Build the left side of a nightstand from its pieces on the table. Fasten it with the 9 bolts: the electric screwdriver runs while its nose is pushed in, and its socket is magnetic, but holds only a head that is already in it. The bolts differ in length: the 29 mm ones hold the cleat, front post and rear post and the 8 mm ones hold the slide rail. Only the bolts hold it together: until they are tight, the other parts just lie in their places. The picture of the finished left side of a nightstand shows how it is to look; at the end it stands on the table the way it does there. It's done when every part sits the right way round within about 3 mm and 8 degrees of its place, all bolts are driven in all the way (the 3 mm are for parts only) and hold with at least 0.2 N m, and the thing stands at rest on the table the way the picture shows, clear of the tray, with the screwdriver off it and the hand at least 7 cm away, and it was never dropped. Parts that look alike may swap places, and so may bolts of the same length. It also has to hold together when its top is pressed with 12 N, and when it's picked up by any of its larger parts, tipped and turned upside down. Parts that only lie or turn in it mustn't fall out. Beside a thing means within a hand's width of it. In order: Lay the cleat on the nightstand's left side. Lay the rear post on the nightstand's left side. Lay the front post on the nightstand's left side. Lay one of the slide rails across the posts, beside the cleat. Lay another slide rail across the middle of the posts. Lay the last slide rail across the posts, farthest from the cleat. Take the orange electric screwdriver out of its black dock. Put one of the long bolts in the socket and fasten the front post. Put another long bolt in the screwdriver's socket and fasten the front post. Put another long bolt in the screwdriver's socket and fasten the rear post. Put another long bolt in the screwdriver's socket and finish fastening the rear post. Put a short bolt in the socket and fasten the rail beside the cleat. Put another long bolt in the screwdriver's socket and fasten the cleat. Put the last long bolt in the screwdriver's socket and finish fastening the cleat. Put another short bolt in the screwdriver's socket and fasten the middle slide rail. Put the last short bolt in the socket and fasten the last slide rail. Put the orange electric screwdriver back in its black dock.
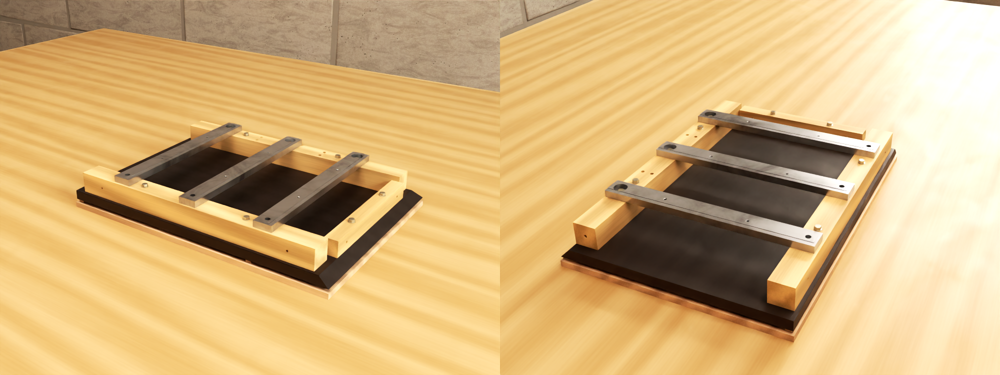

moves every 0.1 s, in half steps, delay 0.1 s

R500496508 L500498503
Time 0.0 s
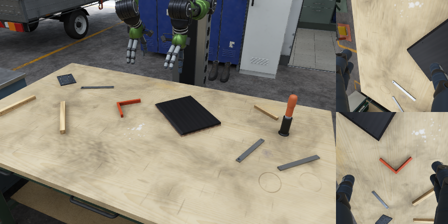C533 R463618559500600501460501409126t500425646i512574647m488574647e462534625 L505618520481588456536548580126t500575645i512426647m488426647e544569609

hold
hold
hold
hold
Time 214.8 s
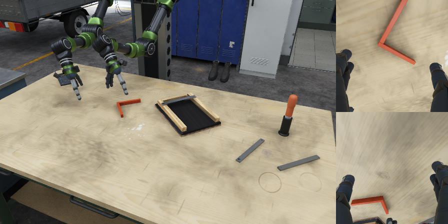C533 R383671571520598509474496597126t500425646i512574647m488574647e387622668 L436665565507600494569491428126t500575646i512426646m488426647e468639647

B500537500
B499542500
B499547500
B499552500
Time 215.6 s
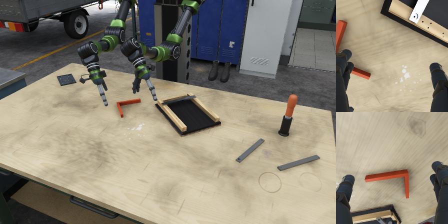C533 R423671554520598509474496597126t500425646i512574647m488574647e427622651 L476665548507600494569491429126t500575646i512426646m488426647e508639631

B499569500
B499571500
B498572500
B498573500
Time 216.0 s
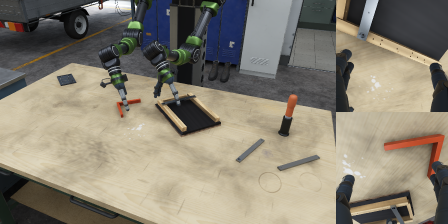C533 R452671542520598509474496597126t500425646i512574647m488574647e455622639 L504666536507600494569491429126t500575646i512426646m488426647e536639619

B498574500
B499574500
B499573500
B498572501
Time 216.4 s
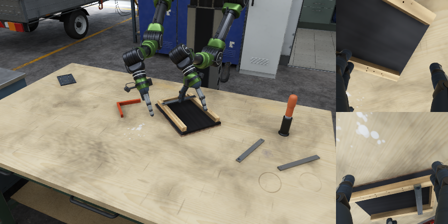C533 R481671530520598509474496597126t500425646i512574647m488574647e485622627 L534666523506600494569491429126t500575646i512426646m488426647e566639606

B498571501
B499569500
B499566500
B498562500
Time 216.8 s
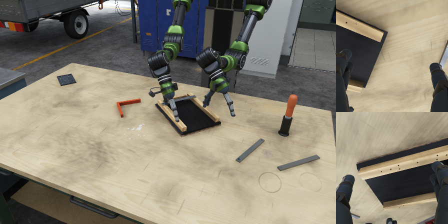C533 R509671518519598509474496597126t500425646i512574647m488574647e513622615 L562666512506600494570491429126t500575646i512426646m488426647e593639595

B498559500
B499556500
B499551500
B499546500
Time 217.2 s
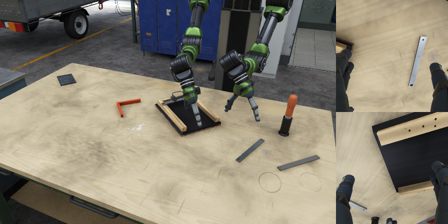C533 R532671509519598509474496597126t500425646i512574647m488574647e535622606 L585666503506600494569492429126t500575646i512426646m488426647e616639586

B499542500
B500537500
B500531500
B499525500
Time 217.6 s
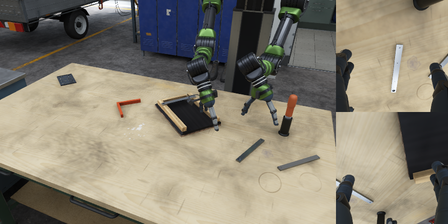C533 R547671503519598509474496597126t500425646i512574647m488574647e550622600 L600666496506600494570492429126t500575646i512426646m488426647e631639579

B499519500
B500513500
B500507500
hold
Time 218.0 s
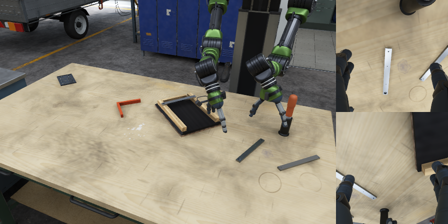C533 R553671500519598509474496597126t500425646i512574647m488574647e556622597 L605666494506600494570492429126t500575646i512426646m488426647e637639577

hold
hold
hold
hold
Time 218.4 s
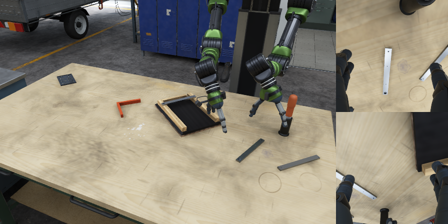C533 R552671501520598509474496597126t500425646i512574647m488574647e556622597 L605665494507600494569491429126t500575646i512426646m488426647e637639577

hold
hold
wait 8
R499498504 L499504501
R496498507 L496512504
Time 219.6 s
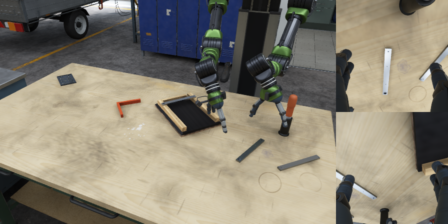C533 R552671501520598509474496597126t500425646i512574647m488574647e556622597 L605666494506600494570491429126t500575646i512426646m488426647e637639577

R492498509 L492524506
R489498511 L490534507
R489498511500502500500 L490536507499502501500
R490498510 L492530506
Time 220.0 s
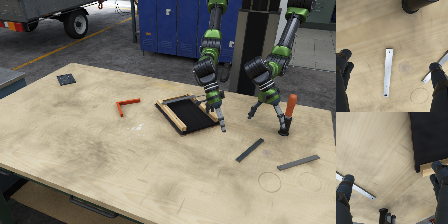C533 R551671502520598509474496597126t500425646i512574647m488574647e555623598 L603670495506600494569491429126t500575646i512426646m488426647e637640578

L494520506
hold
hold
R500498503
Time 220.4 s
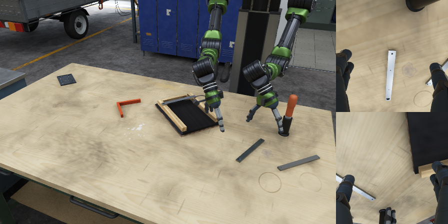C533 R550671502520598509475496597126t500425646i512574647m488574647e555624599 L603673495506600494569491428126t500575646i512426646m488426647e637640579

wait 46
Rt500501500i500499500m500498500 Lt500498500i500502500m500502500
Rt500503501i500498501m500498501 L500500500t500496501i500503501m500503501
R501500501t500508503i500494502m500494502 L500504500t500489504i500508503m500508503
R504504501t500515504i500489503m500489503 L499510499t500483505i500514504m500513504
R507506501t500521505i500483504m500484504 L500518497t500477505i500519504m500518504
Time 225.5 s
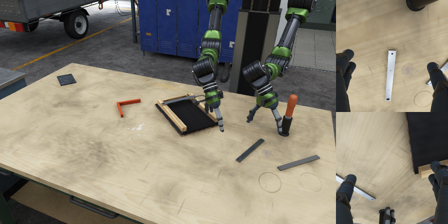C533 R550672502520598509475496597118t500433648i512568649m488568648e555624599 L603674495506600494569491428115t500566649i512433649m488433649e637640579

R508508500t500518503m500486503 L499524496t500484503i500513503m500513503
R511512500500498500500t500516501i500487502m500487502 L499528493t500486500i500510501m500511501
R511512500t500507499i500494500m500494500 L497530492500498500500t500495499i500504500m500505500
R511512500t500508499i500493500m500493500 L497532492t500494499i500506500m500506500
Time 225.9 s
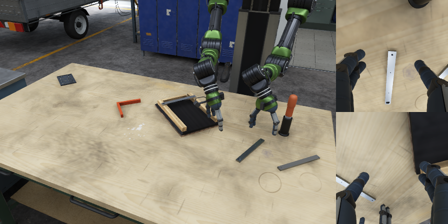C533 R551674502520598509474496597082t500453651i512553652m488552651e555624599 L602678494506600494569491428081t500546651i512448651m488448651e637640579

R510512499t500503499i500496499m500496499 L496532493t500498499i500503499m500503499
R510512499t500507498i500493498m500493498 L496532493t500494498i500506499m500505499
R510512499t500504498i500496498m500496498 L497532492t500497498i500503498m500503498
R510512499t500508497i500493498m500493498 L497532492t500493497i500507498m500506498
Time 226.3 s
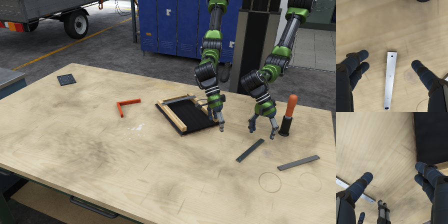C533 R553676501520598509474496597069t500460649i512545650m488545650e556623598 L601684492506600494570491429070t500541649i512454650m488454650e636639578

R510512499499498499500t500509496i500491497m500491497 L499532493t500494497i500507498m500507498
R508512500t500520493i500480495m500480495 L497530494t500487495i500513496m500513496
R510512501t500519493i500479495m500479495 L499530496t500487495i500514496m500514496
R507510501t500520493i500479495m500479495 L499528499t500484495i500515496m500516496
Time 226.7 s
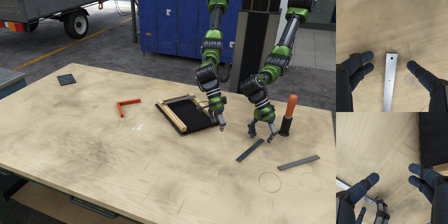C533 R554678501520598509473497596034t500477642i512528645m488528645e557623598 L601689491506600494570491429046t500530644i512466646m488466647e636638577

R507506501t500493503i500501501m500501501 L500526500t500489496m500511497
Rm500507503 L501524501t500494496i500506497m500506497
L503526503m500503498
Ri500504501 L504526501t500500498i500502498m500502498
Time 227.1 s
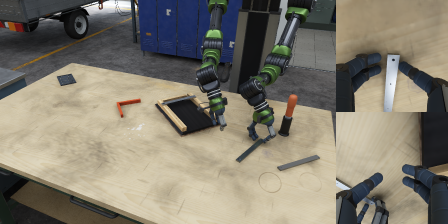C533 R555679501520598509473497596039t500472645i512528646m488528646e557623598 L600691491505600494569492429026t500519640i512475642m488476642e636638577

L506524500t500517500i500494496m500493496
Lt500506492i500499491m500499490
Li500500491m500499490
Lt500495492i500504490m500502490
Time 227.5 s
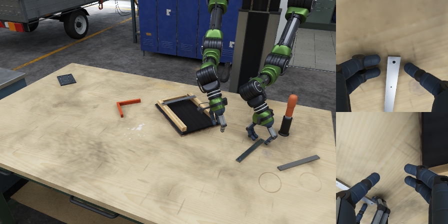C533 R555679500520598509473497596041t500470645i512529646m488529647e557623598 L600694490505600494570492429034t500526634i512474633m488475633e636638577

Lt500501497i500504493m500503493
Lt500501498i500502499m500502499
Lt500498499i500501503m500501503
R500498503 Lt500497499
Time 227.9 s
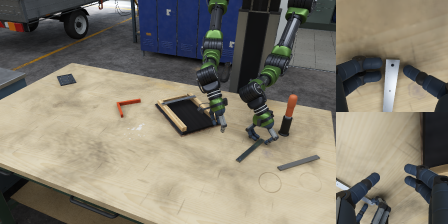C533 R555679501520598509473497596041t500470645i512529646m488529647e557623598 L601695490506600494570491429031t500526630i512478629m488477628e636638577

hold
Lt500494500i500504501m500504501
Li500505501
Lt500495500i500505500m500505500
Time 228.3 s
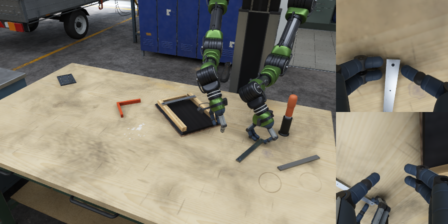C533 R555679500520598509473497596041t500470645i512529646m488529647e557623598 L601694490506600494570491429022t500520630i512480631m488480631e636638577

Lt500494500i500505500m500505500
Lt500494500i500505500m500505500
Lt500500499i500505500m500505500
Lt500499499i500501500m500501500
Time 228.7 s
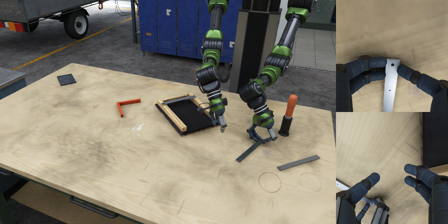C533 R555679500520598509473497596041t500470645i512529646m488529647e557623598 L601694490506600494570491429014t500516630i512484631m488484631e636638577

Lt500496497i500503498m500502498
L501498501i500502498
Lt500495498
L501496501
hold
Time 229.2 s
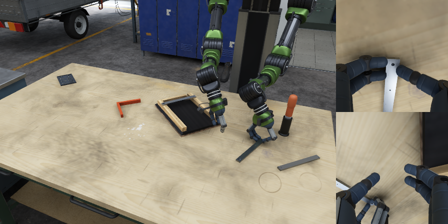C533 R555679501520598509473497596041t500470645i512529646m488529647e557623598 L601694490506600494570491429011t500513628i512485630m488485630e636638577

L501496501
Lt500498499i500503499m500502500
Lt500497499
L501496501m500503500
L501494501501500499500t500496498i500504498m500503499
L500492503t500495497m500504498
L500490503t500494497i500505498
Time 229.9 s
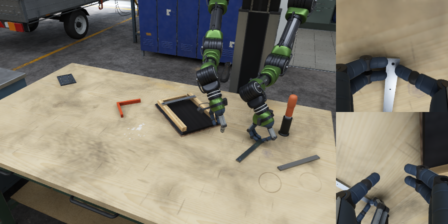C533 R555679500520598509473497596041t500470645i512529646m488529647e557623598 L601694490506600494569491429010t500513629i512486630m488486630e636638577

L500490503503500497500m500505498
L499488501t500493496i500506498
L500484500504500496500i500506497
L499480501504500496500t500492495i500507497m500506497
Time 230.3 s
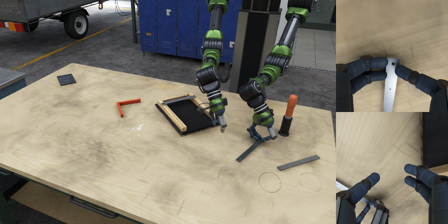C533 R555679500520598509473497596041t500470645i512529646m488529647e557623598 L601692490508600496569492429010t500513629i512486631m488486630e635637576

L496478504506502494500
L489478509504506493500
L482478516504512493500
L473478521504518496500
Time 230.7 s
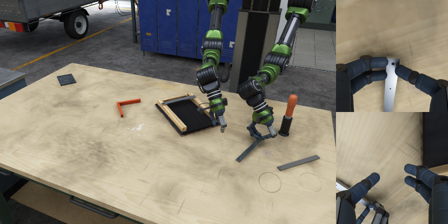C533 R555679500520598509473497596041t500470645i512529646m488529647e557623598 L600690491511599498568491427010t500513629i512486631m488486630e633635575

L466480528504524496500
L461484534504528496500t500491495
L456488538501532496500
L453490541501534499500
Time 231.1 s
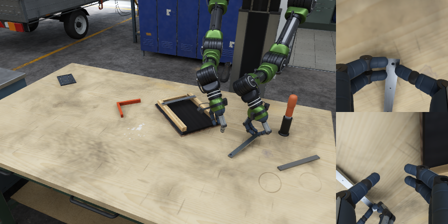C533 R555679500520598509473497596041t500470645i512529646m488529647e557623598 L594687495514599499558491419010t500513629i512486631m488486630e631636578

L454494544501534499500
L455494543500534500500
L455496543500534500500
L456496538500532500500
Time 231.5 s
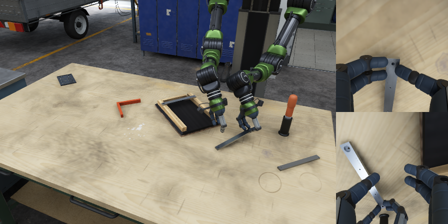C533 R555679500520598509473497596041t500470645i512529646m488529647e557623598 L587686501514599497542491410010t500513629i512486631m488486630e630640583

L462498536500528500500
L468498530500524500500
L476498524499518501500
L485498516499512501500
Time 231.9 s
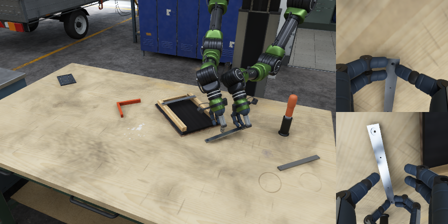C533 R555679500520598509473497596041t500470645i512529646m488529647e557623598 L581686507514599495528491404010t500513629i512486631m488486630e630642587

L493498510
L497498506
L500498503501502501500
hold
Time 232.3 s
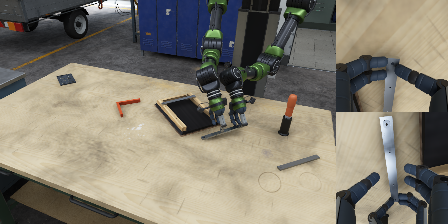C533 R555679500520598509473497596041t500470645i512529646m488529647e557623598 L579686508513599494524491403010t500513629i512486631m488486630e630642588

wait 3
Lt500491494
hold
Li500506497
hold
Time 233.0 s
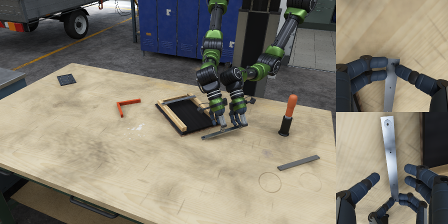C533 R555679500520598509473497596041t500470645i512529646m488529647e557623598 L579686508513599495524492403010t500513629i512486631m488486630e630642588

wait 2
R503500503499500501500t500501500i500499500m500499500
R504504504
R506512506m500498500
R507520507496500501500t500507498i500495499m500494498
